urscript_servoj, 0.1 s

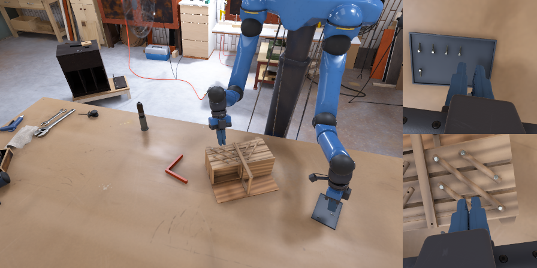R joints -11 31 96 17 -105 -31, 627 -44 172, 28 33 -90, 77 -64 0, 6. L joints 23 36 71 -9 -101 61, 600 471 74, 3 19 -98, 100 -7 2, 12. Torso joints 604. Base. Camera 1336 359 948, -60 -44 -67, -58 81 -1
servoj([-0.1975, 0.5357, 1.6692, 0.2894, -1.8367, -0.5493]) # right
rq_move(238) # right
servoj([0.3938, 0.6251, 1.2410, -0.1643, -1.7683, 1.0689]) # left
rq_move(223) # left
set_torso([0.604])
set_base([0.000, 0.000, 0.0000])

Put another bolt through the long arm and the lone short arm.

servoj([-0.1974, 0.5253, 1.6613, 0.2883, -1.8204, -0.5560]) # right
rq_move(255) # right
servoj([0.3953, 0.5808, 1.2320, -0.2651, -1.6828, 1.0807]) # left
set_base([0.000, 0.000, -0.0001])
